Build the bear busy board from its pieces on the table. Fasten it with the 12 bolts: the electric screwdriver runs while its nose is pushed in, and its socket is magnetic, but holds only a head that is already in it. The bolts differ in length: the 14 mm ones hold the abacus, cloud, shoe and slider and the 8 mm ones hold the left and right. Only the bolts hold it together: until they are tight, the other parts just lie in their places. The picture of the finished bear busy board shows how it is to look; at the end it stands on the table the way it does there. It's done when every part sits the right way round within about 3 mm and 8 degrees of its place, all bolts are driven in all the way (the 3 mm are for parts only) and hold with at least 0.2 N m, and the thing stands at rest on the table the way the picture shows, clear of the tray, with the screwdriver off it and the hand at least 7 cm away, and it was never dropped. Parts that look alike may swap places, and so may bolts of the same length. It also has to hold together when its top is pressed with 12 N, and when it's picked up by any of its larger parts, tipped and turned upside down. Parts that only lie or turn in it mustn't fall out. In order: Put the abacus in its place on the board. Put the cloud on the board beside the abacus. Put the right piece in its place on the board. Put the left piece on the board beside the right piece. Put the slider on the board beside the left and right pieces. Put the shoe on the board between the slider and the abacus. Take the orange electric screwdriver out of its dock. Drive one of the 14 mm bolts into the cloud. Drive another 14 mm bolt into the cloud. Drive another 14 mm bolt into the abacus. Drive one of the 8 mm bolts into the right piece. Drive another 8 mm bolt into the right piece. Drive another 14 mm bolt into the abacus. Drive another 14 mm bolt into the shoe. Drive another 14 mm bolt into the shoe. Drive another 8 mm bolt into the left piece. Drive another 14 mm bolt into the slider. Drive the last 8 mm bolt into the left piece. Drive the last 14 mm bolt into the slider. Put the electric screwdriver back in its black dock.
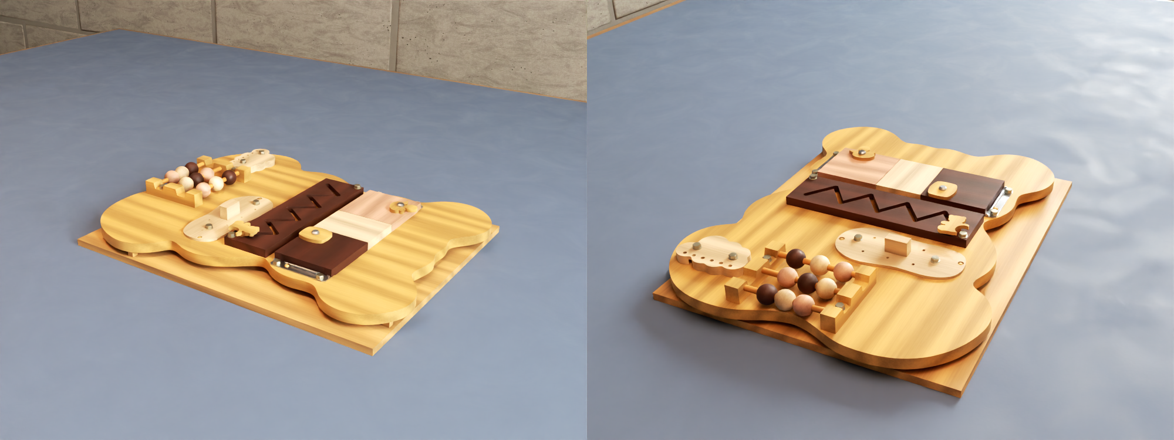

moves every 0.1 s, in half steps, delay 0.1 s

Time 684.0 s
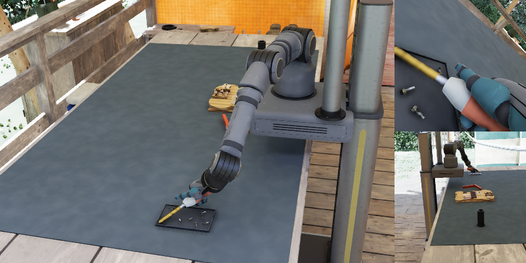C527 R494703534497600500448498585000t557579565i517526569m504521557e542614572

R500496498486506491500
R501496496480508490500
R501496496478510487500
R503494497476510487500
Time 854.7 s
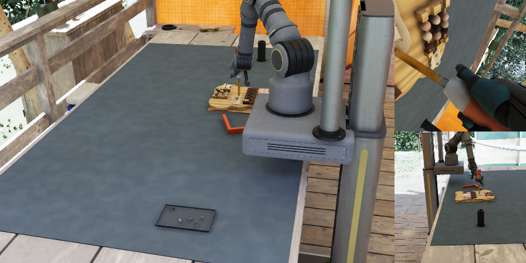C527 R543672730558541570421507561000t557579566i517526567m504521555e545579648

R498506500
hold
hold
hold
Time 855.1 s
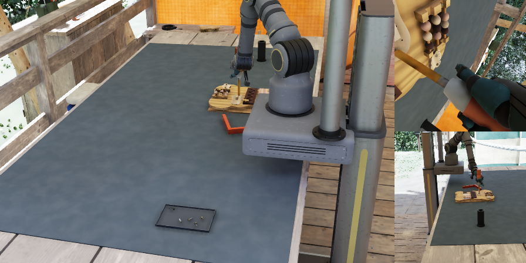C527 R543673730558541570421507561000t557579566i517526567m504521555e545579648

hold
hold
hold
hold
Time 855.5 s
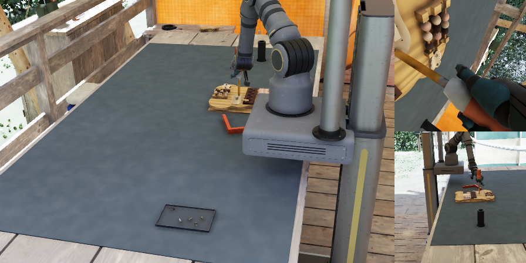C527 R543673730558541570421507561000t557579566i517526567m504521555e545579648

R500506500
hold
hold
hold
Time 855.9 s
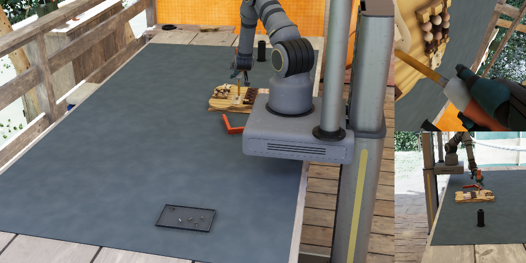C527 R543673730558541570421507561000t557579566i517526567m504521555e545580648

hold
R498506498
hold
hold
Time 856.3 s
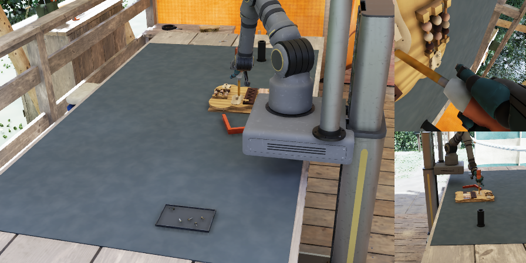C527 R543673730558541570421507561000t557579566i517526567m504521556e545580648

hold
hold
hold
hold
